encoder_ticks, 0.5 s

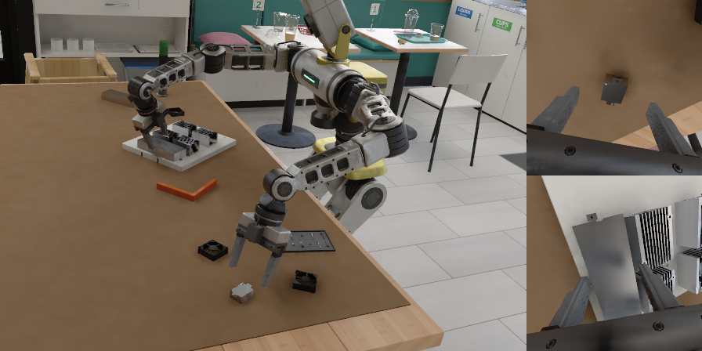R joints 89 13 -107 43 -81 101 -97, 533 -200 66, -33 -23 -92, -74 -53 40, 62. L joints 106 71 -126 76 -91 54 -146, 495 549 61, 30 16 -94, -47 88 0, 85. Torso joints 335. Base. Camera 938 1499 818, -38 -81 -44, -92 38 11
3057,2195,830,2534,1130,3197,946,62,3254,2861,609,2909,1011,2657,386,85,335,0,0,2048

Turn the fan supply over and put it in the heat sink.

3108,2191,845,2531,1143,3252,942,62,3158,2798,618,2806,1074,2588,346,49,335,0,0,2048
